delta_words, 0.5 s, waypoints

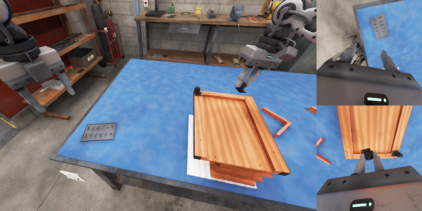R 307 264 378, -15 99 -7, -98 -16 -8, 23. L -285 233 262, 0 100 0, 53 0 85, 72. Base. Head 0 45. Camera 1283, 0 71 71, 100 0 0

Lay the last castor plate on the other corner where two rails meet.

R right 67 down 9 away 13 tipaway 3 cw 16 tipright 9 close 23 L down 1 tipaway 0 open 3 B500500500 E500500
